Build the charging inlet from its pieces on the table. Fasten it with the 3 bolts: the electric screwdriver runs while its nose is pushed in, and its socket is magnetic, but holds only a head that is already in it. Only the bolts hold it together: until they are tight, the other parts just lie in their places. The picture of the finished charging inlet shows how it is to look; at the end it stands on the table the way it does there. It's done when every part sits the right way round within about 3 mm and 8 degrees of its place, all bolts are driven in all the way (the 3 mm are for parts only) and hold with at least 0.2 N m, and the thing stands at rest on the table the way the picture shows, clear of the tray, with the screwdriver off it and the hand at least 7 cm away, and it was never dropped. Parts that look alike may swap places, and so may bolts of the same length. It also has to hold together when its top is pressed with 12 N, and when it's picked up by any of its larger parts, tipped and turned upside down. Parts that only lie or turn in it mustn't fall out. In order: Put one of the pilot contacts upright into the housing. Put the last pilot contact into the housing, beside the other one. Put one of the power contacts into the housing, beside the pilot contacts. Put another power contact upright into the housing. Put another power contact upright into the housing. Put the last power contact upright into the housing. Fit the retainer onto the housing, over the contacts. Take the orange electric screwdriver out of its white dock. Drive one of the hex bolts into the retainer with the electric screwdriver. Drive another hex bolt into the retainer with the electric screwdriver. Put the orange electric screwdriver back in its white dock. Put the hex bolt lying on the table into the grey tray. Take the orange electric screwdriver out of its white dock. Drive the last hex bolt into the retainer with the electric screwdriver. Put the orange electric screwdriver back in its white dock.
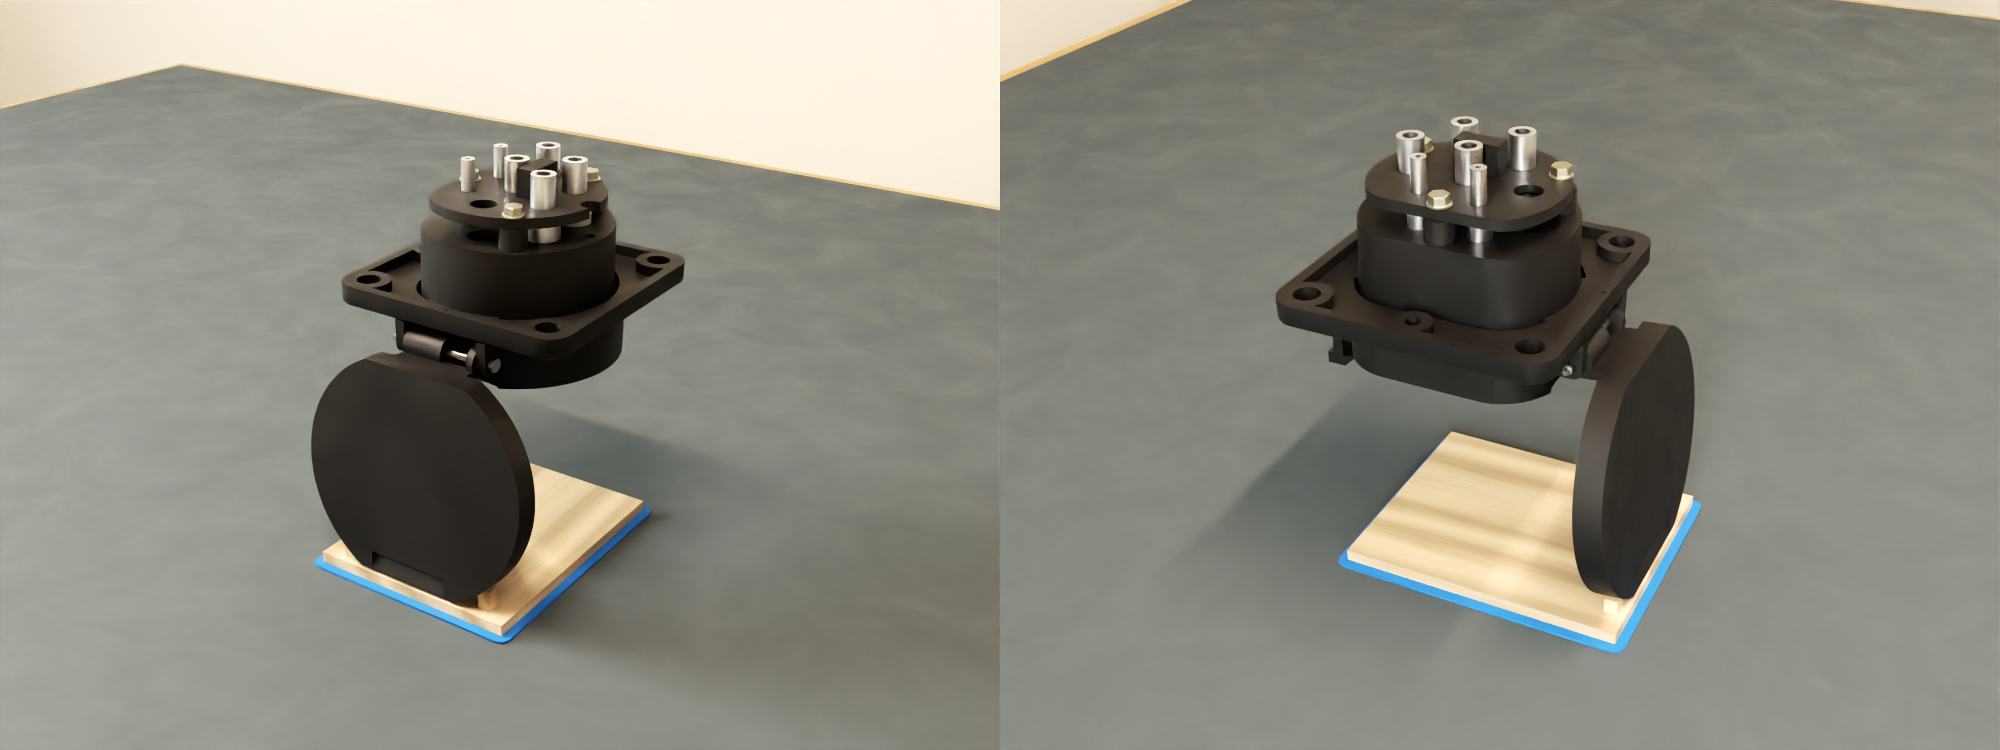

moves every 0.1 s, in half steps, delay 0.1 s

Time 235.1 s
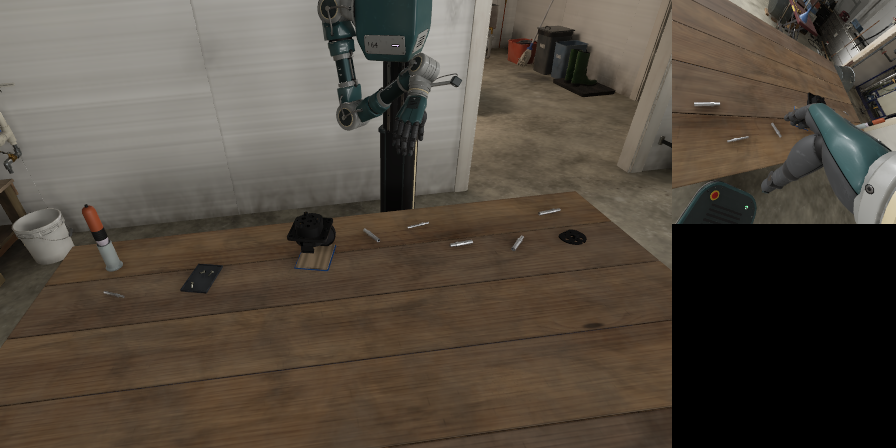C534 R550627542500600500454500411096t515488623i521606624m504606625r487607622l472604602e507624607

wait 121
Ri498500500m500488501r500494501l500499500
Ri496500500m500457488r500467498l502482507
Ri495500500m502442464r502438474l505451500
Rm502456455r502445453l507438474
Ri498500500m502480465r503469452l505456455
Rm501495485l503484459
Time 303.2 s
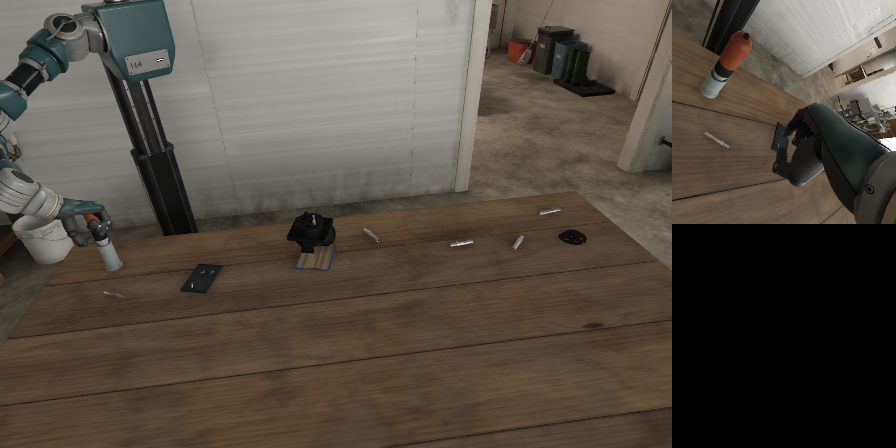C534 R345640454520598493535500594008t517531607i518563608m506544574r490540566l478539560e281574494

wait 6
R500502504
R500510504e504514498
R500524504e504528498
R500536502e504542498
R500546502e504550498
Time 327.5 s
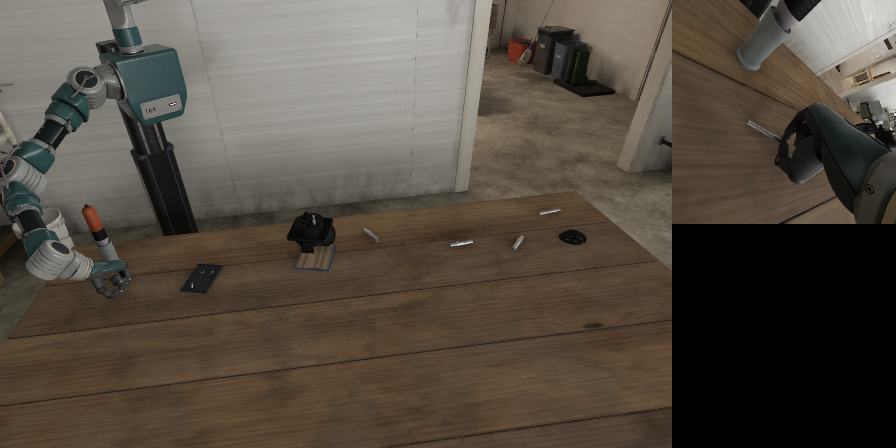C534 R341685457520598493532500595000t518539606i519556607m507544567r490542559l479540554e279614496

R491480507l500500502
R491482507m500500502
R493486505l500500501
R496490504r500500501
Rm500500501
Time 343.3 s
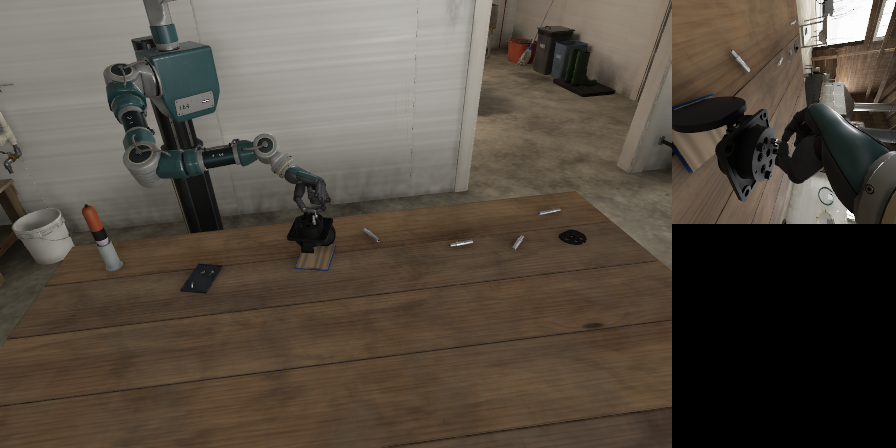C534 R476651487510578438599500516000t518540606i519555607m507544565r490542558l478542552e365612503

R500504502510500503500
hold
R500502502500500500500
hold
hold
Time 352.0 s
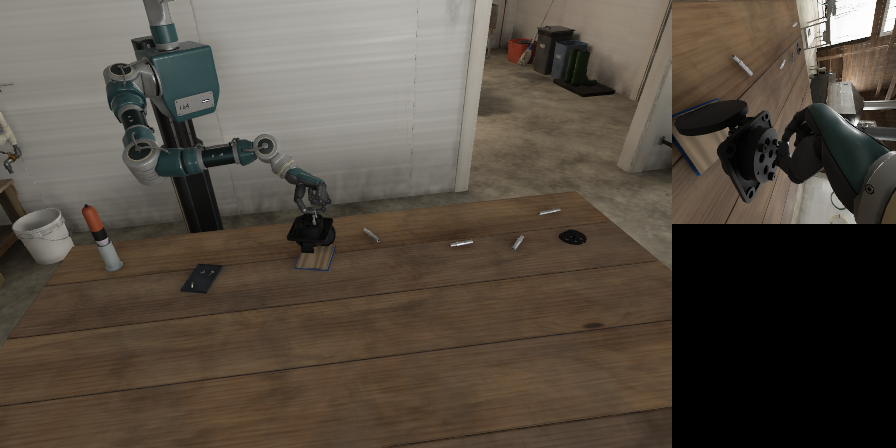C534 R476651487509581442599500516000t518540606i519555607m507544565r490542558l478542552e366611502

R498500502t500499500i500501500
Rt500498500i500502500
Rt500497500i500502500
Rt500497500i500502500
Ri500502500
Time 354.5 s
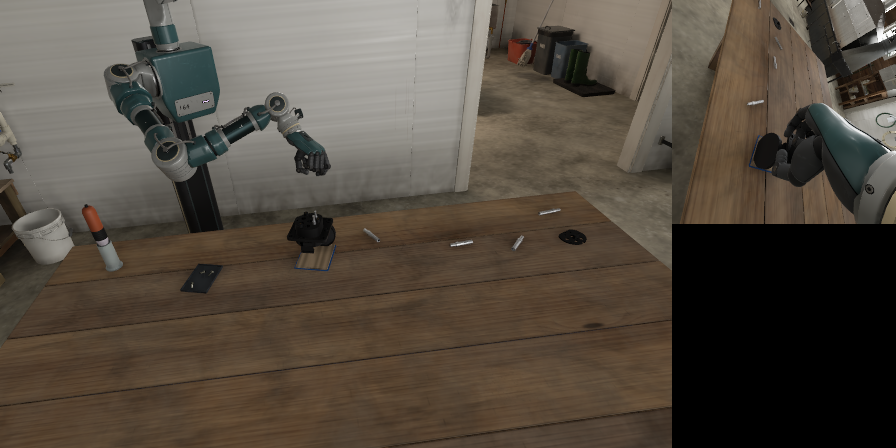C534 R472641528492598482591500458011t517528606i518565608m506543574r490540566l479539559e381617515

R495500570519530490500
R495500566517528490500e517520532
R496500560513524491500e514506521
R497500550511520493500e513494511
R498500536509514495500e510492503
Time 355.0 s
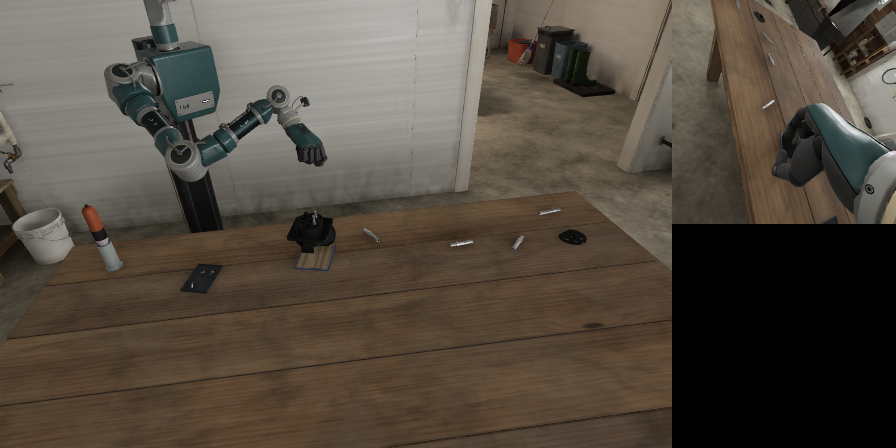C534 R471641545498600497578500437011t517528606i518565608m506543574r490540566l479539559e385620522

R498502524504508496500
R499500512502504498500e502496498
hold
hold
R498500502500500500500
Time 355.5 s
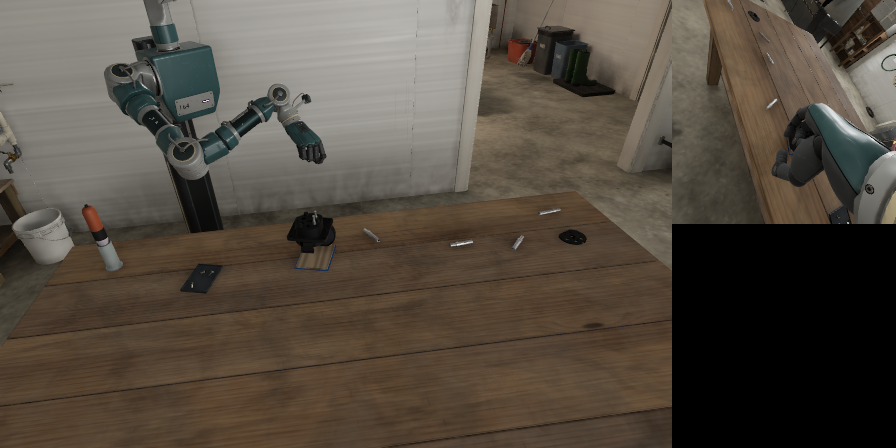C534 R471641548500600500575500434011t517528606i518565608m506543574r490540566l479539559e386619522

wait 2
B502504497
B504511494
B507518490
B510524486
B513530482
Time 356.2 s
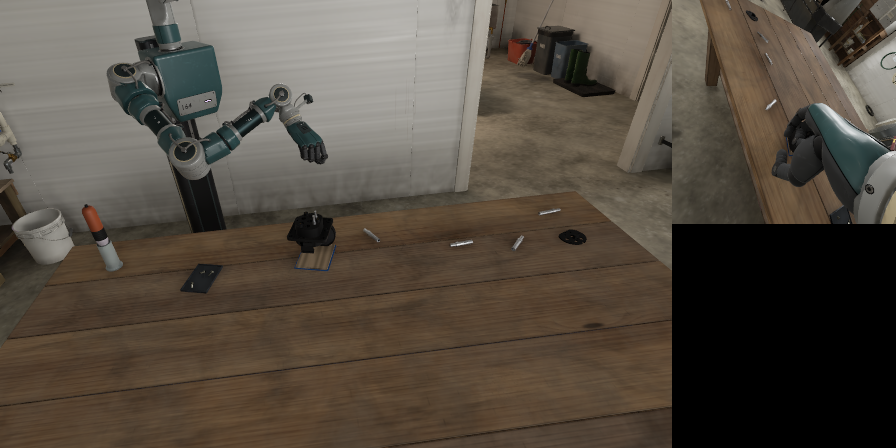C534 R475641547500600500574500433011t517528606i518565608m506543574r490540566l479539559e390619523

B516536479
B518541476
B520546473
B522551470
B524554468
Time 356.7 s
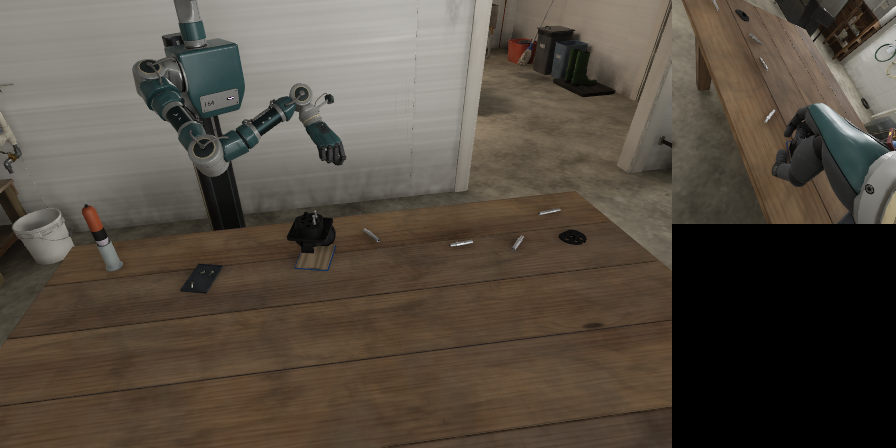C534 R491641543500600500568500426011t517528606i518565608m506543574r490540566l479539559e405619527

B525558466
B527561464
B528563462
B530565461
B530566461
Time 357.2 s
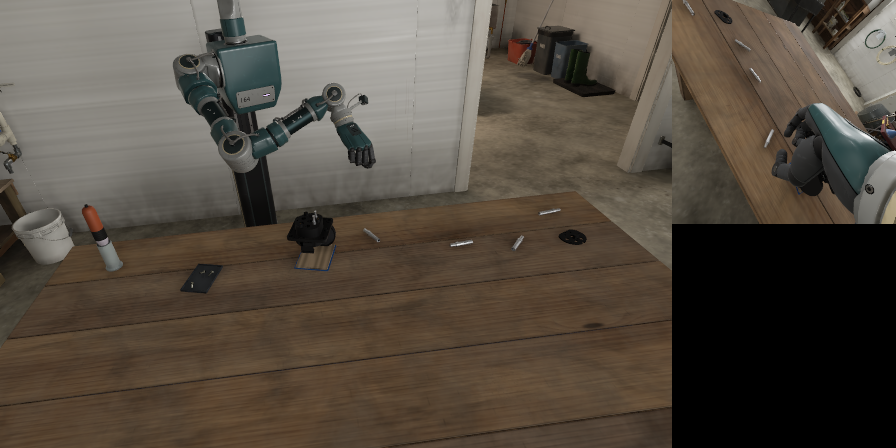C534 R515641534500600500557500418011t517528606i518565608m506543574r490540566l479539559e428619529

B530567461
B530567461
B530566460
B529565461
B528563462
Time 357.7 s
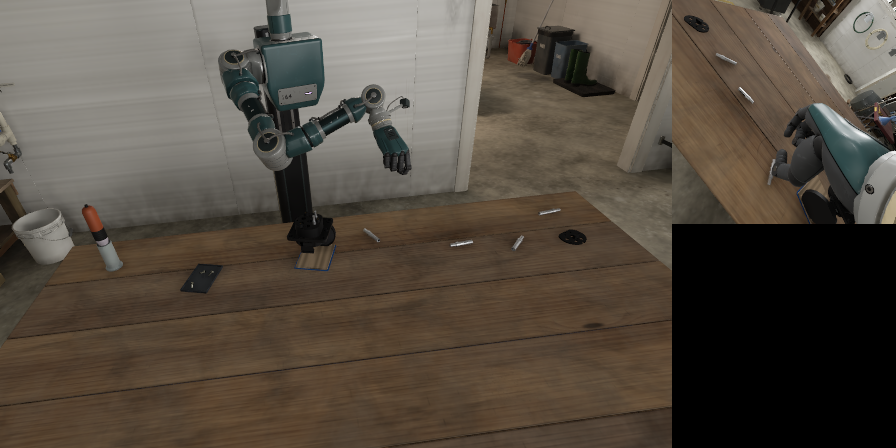C534 R540641521500600500545500411011t517528606i518565608m506543574r490540566l479539559e453619529

B527561464
B526558466
B524554468
B522550470
B520546473
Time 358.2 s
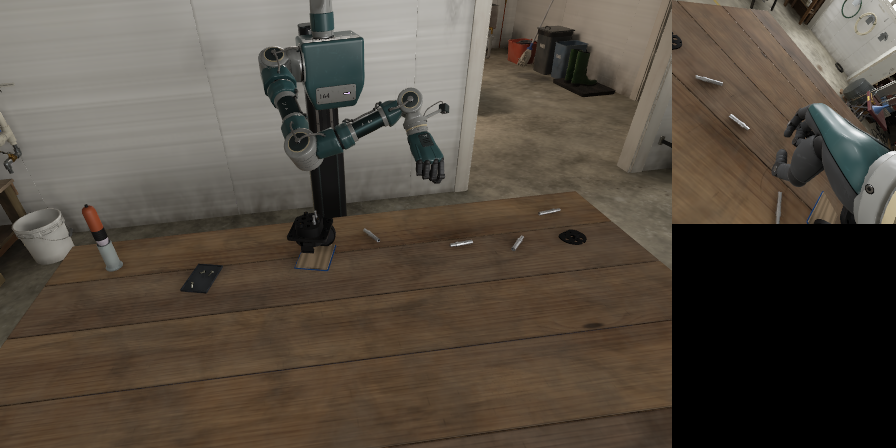C534 R560641506499600500533500406011t517528606i518565608m506543574r490540566l479539559e474619525

B518541476
B515535479
B512529482
B510524486
B508518490
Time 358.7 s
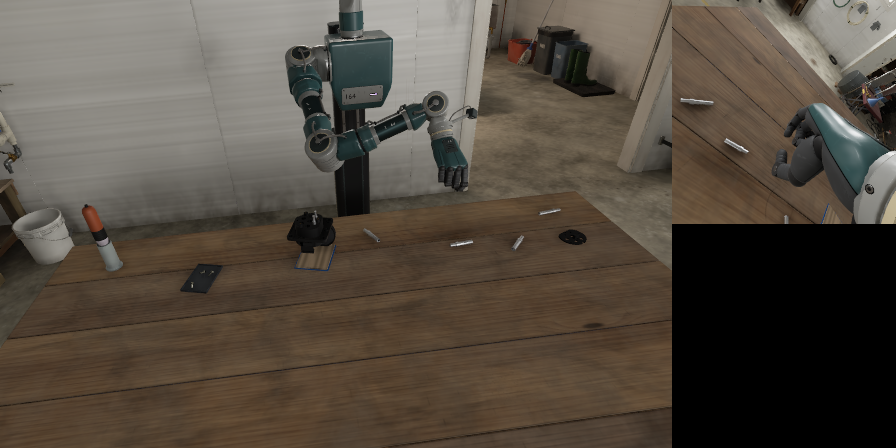C534 R571641496500600500525500403011t517528606i518565608m506543574r490540566l479539559e486619522

B505511494
B502505497
hold
hold
hold
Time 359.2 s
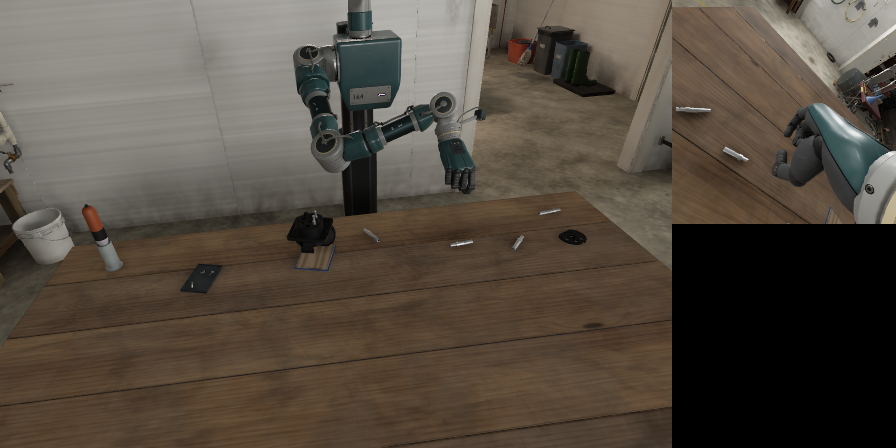C534 R573641494500600500524500403011t517528606i518565608m506543574r490540566l479539559e488619521

hold
hold
hold
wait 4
R502506502
R502520504e490494495
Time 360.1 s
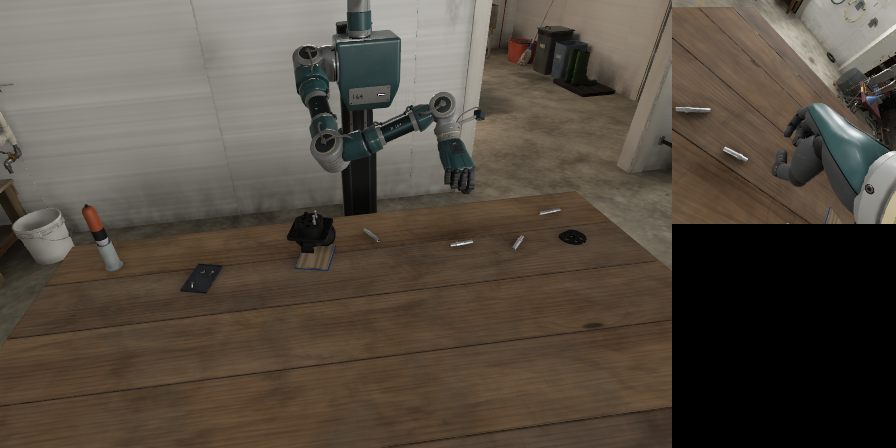C534 R573642494500600500524500403011t517528606i518565608m506543574r490540566l479539559e488620521

R501542506e486494495
R503570506500498500500
R507592511
R507604515
R507602513498498500500e494538523
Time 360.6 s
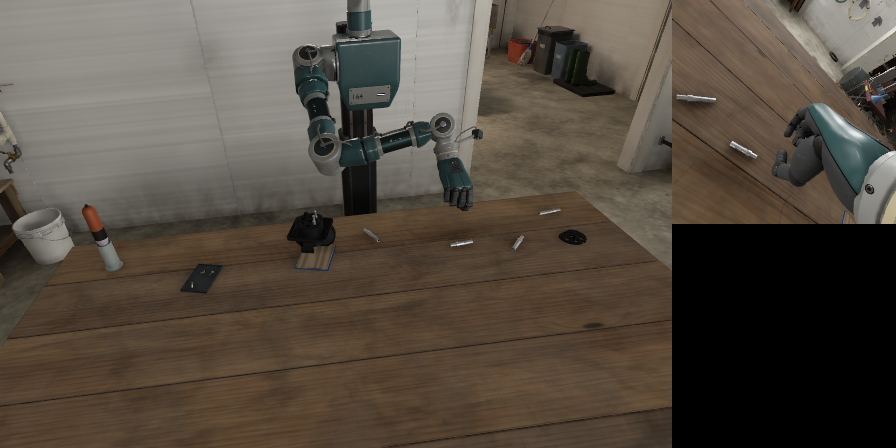C534 R574661495499600501525501403011t517528606i518565608m506543574r490540566l479539559e486625524

R505592509
R504572504
R502546504
R500524504
hold
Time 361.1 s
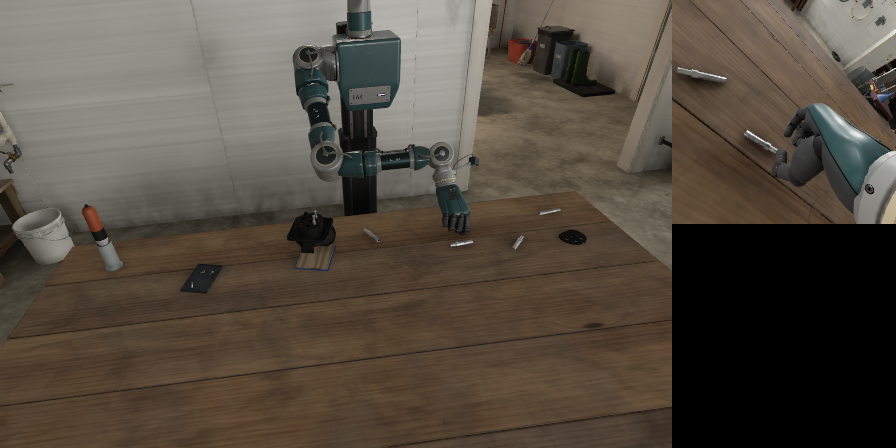C534 R575678497499600500526500403012t517528606i518565608m506543574r490540566l479539559e485631529

R500502502
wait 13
R500504500
R498512498
R496522498
R492532495
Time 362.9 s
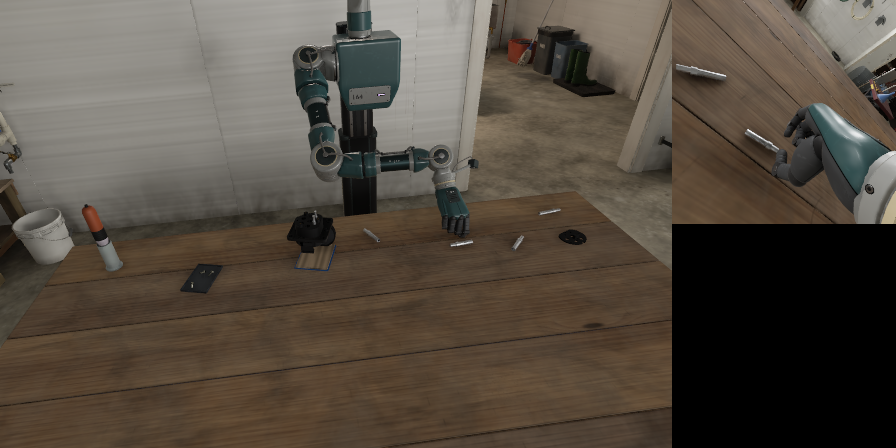C534 R575680496500600500526500403012t517528606i518565608m506543574r490540566l479539559e485632529

R492536495500502498500e493506505
R494538495
R498534498
R500526500
R500516502
